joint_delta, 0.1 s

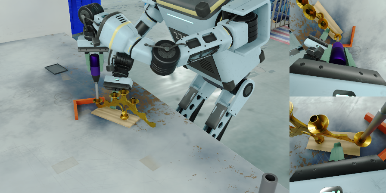R joints 63 22 -58 113 24 -68 26, 501 11 787, 52 48 -71, 67 -74 0, 0. L joints 105 -4 -57 70 61 -116 -57, 548 -34 950, 0 0 -100, 87 -50 0, 36. Torso joints 377. Base. Camera 1000 1012 1442, -48 -73 -48, -84 54 1

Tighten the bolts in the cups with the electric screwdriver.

L500499500498500500500464 B500500500
